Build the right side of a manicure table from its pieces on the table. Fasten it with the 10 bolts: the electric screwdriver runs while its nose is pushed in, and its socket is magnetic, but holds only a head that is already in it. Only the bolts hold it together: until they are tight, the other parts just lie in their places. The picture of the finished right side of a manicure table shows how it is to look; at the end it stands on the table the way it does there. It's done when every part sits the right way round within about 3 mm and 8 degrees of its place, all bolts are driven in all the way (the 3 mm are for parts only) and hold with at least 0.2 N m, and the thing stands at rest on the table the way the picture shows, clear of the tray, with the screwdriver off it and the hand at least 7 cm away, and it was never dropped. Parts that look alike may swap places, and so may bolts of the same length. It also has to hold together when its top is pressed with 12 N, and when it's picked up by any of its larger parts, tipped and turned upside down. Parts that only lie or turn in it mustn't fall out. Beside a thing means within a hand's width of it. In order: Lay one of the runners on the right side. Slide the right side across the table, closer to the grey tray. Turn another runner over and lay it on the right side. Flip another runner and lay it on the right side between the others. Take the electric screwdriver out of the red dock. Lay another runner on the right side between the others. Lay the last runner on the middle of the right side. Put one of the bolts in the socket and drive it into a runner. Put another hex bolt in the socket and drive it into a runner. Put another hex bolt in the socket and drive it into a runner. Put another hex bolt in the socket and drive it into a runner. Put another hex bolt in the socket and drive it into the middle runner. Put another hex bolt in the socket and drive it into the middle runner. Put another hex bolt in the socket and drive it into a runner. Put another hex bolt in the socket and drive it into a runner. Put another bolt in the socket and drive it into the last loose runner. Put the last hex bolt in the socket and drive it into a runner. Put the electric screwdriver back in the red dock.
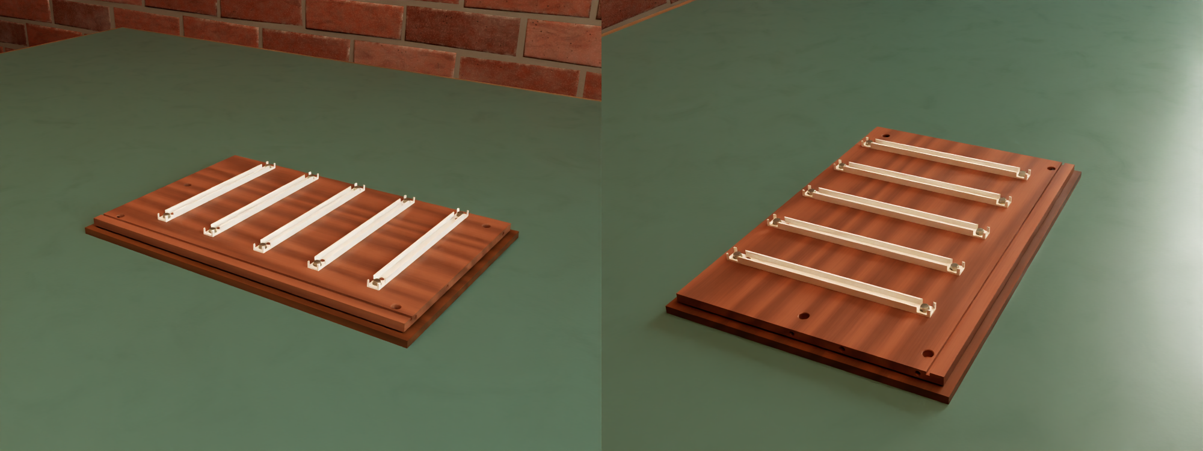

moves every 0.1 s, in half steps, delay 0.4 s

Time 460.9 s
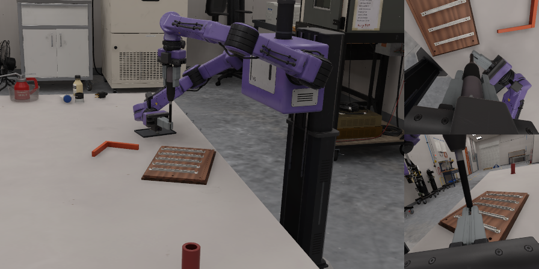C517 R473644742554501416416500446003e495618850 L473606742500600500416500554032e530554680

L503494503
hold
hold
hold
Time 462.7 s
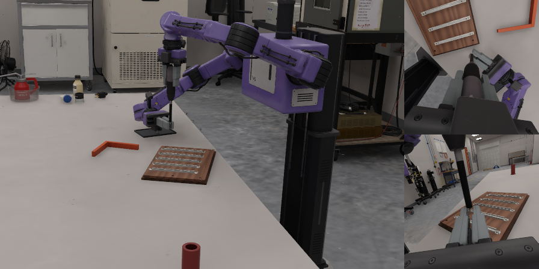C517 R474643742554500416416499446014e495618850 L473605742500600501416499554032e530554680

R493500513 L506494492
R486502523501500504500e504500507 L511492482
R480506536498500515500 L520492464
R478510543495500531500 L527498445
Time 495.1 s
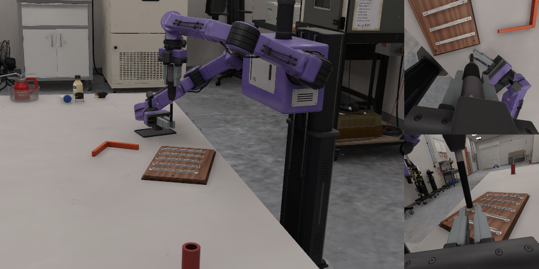C517 R474643741554500416416500446012e496619850 L474605742500600500415499553032e531553680

R482504529504500501500e503494510 L513492481
R474510550516500505500 L520494462
R469514568533500511505 L526498442
R467518588558502518500e499428557 L529508420
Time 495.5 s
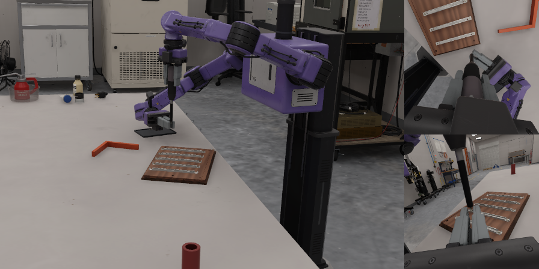C517 R474643742554500416416500446009e496619850 L474605742499600500415499553032e531552679

R463524604579506526497 L532516400
R460526619596510533500 L536524386
R456530633606514536500e514406558 L537528377e561522406
R454528642609518539500 L540528372
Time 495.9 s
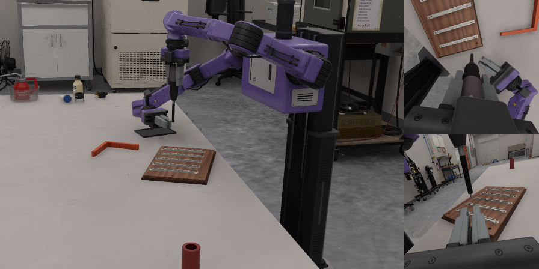C517 R470645750553512416416503447014e496613856 L477605735499600500415499553032e535552671

R451526645610522543500 L540526372
R450520643605526547500 L541524370
R453516636597526547504e512470517 L543526369
R460518613580522542500 L542528367
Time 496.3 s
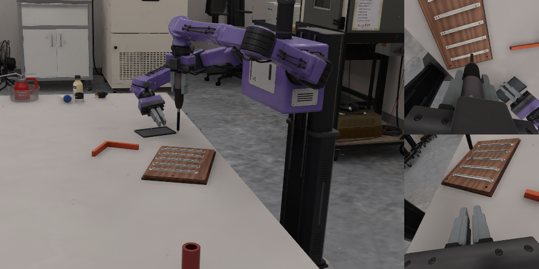C517 R464649767544556430412512454011e497600865 L482608719499600500415499553032e542554659

R468522585561516533500 L540530372
R479530553538510522497 L537530384
R488532529 L532532402
R497528511509502503500 L525532427
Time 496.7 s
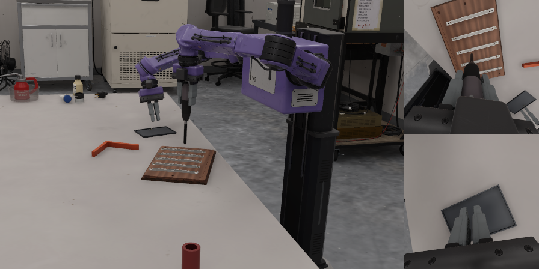C517 R455653794513597479403508477015e500590871 L490613694499600501415499553032e560559642

R501518504 L516530451
L509522474
L503514489
L499506496
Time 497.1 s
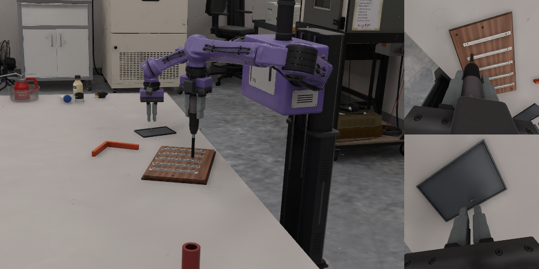C517 R451657803500600499401500484012e500590870 L496618677499600501415499553032e570562636

L500502500
L500500500
R500500500
hold
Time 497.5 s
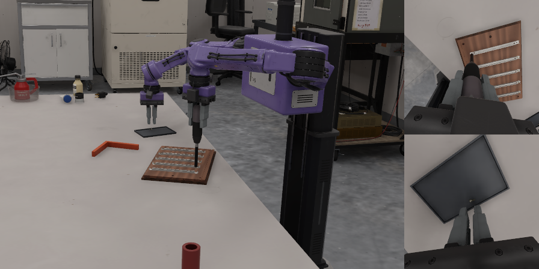C517 R451660803500600501401500485012e500591870 L498623671500600500416499553032e574564634

hold
hold
hold
hold
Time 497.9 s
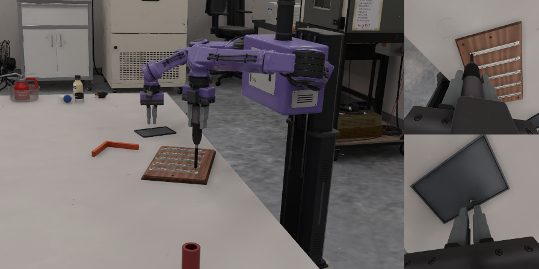C517 R451660803500600501401500485012e500591870 L498623670500600500415499553032e574564634

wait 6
L501500502
L503504503
R502502499 L504508505
R501506497498502501500 L504510505
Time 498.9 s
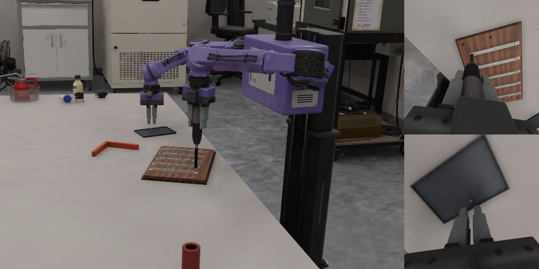C517 R451660803500600501401500485012e499591870 L498623670500600500415499553032e574564634

R501512491498506501500 L501510504
R502518487498508501500e489490491 L501508502
R502520487500508500500 L501508502
R500518492501506502500
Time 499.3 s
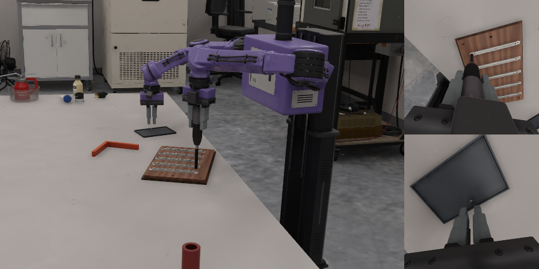C517 R451660803500600501401500485012e500591870 L498625671500600500415500553032e574565634

R501516497e492494496 L502504499
R500512500500502500500
hold
hold
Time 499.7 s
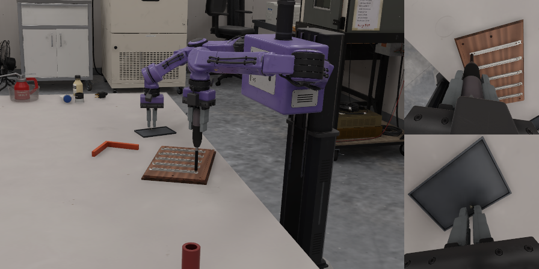C517 R451663801500600500401500489012e498590868 L498627671500600500415500553032e574565634

hold
hold
hold
hold
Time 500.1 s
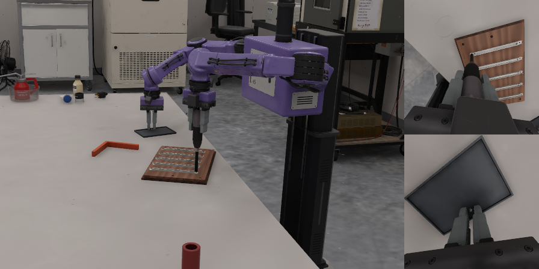C517 R451665801500600500401500490012e497589868 L498627671499600500415499553032e574566634

hold
R502502499500500500497
hold
hold
R500502500500500500497
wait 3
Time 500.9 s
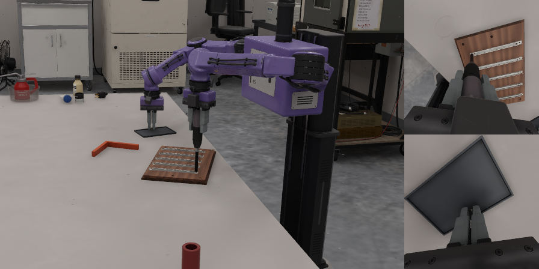C517 R451665801500600500401500490007e497589868 L499627671499600500415499553032e574566634

hold
hold
L501498502499502498500
hold
hold
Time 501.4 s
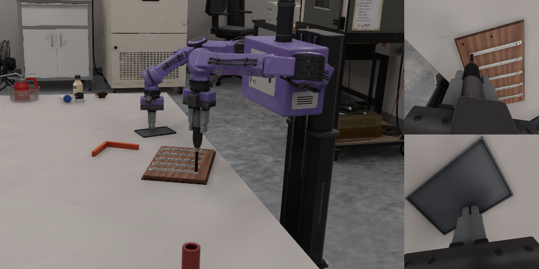C517 R451664801500600500401500490003e497589868 L499627671499600500415499553032e574566634

L500498500
hold
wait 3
R500500500
R502494499e498490501 L500502500
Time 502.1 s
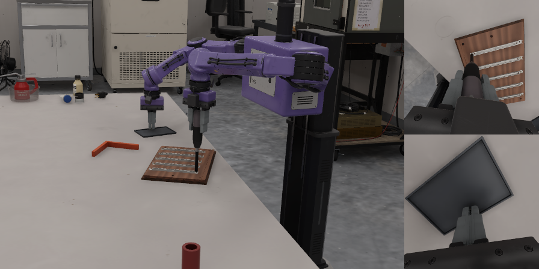C517 R451664801500600500401500490003e497589868 L499627671500600500416499554032e574566634

R502488499e498480501 L500504500
R502478499e498472501 L500508500
R505476496e497466497 L500510500
R508482491e492458494 L500516500e497506499
R510492486e488454489 L500518500
R510500486e488458487 L500518500e500518500
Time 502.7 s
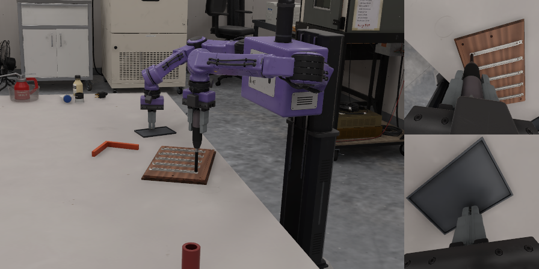C517 R452663801500600500401500490003e497587868 L498627671500600500416500554032e574566634

R509504489 L500514500
R506514492e492482488
R503518495 Le502506499
R499520496
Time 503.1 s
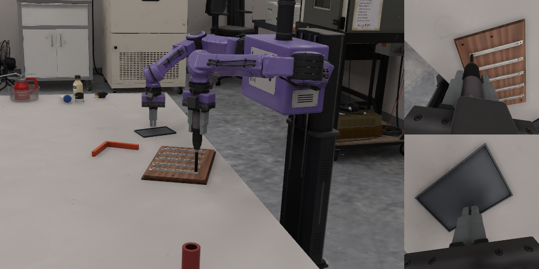C517 R453661799500600500401500490003e495580867 L498628672500600500416500554032e573566634

R497516499
hold
R498504501500500500509
R497502499
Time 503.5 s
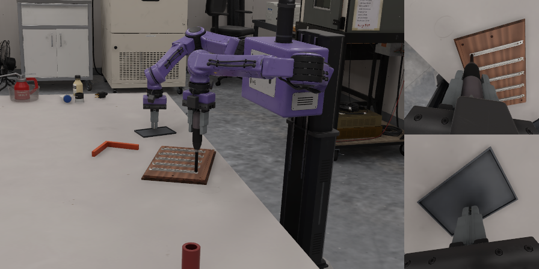C517 R454663798500600500401500490003e494577865 L498628672500600500416500554032e573567634

hold
hold
hold
hold
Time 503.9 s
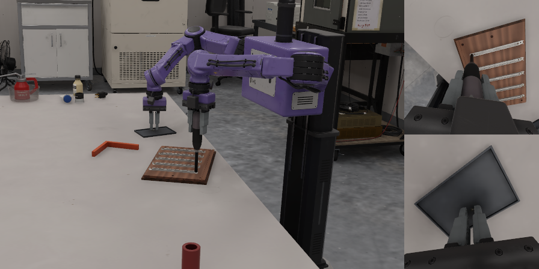C517 R454665798500600500401500490012e494577864 L498629672500600499416500554032e573567634

R499498498
R500494500
R500486500500498500500
R498476501500496500500
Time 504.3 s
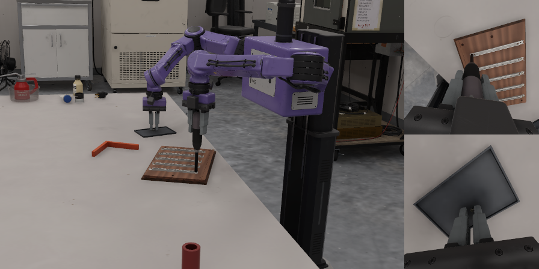C517 R454665798500600500401500490012e493577864 L498629672500600500416500554032e573567634

R497466499500484500500
R495464497500466500500e506500506
R492468496500442500500
R492478494502418499500
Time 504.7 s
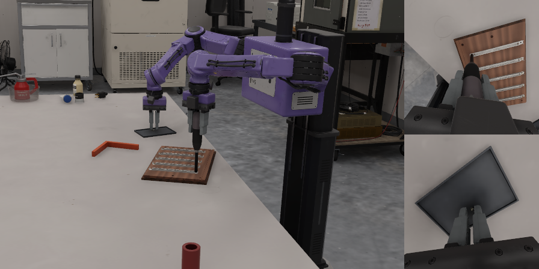C517 R454663798500600500401500489012e494577865 L498629672500600500416500554032e573567634

R490486495502400499500
R489490493502388499500e494504494
R489492493500384500503
R489494493500382500500
